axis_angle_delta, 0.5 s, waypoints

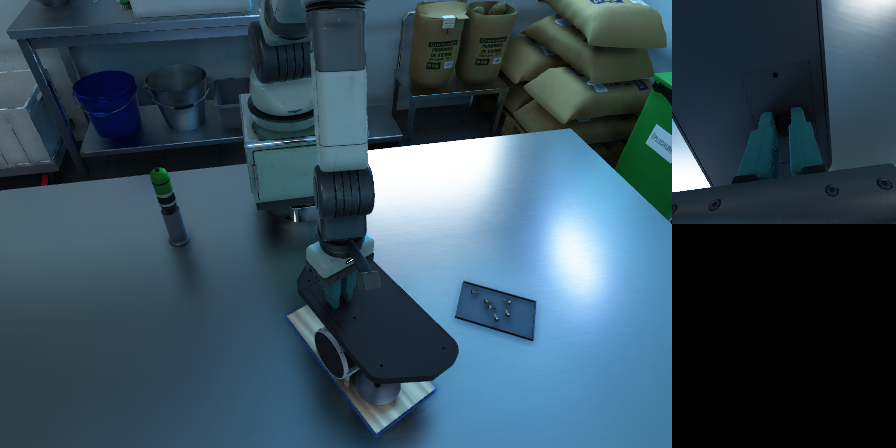R 428 -5 905, 1 -1 -100, 41 -91 1, 16. Camera 883 -114 1517, -70 16 -69, 20 98 2

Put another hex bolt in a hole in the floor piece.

position: 0.1 1.2 3.1; rotation: 0.00 -0.01 1.00 12.9
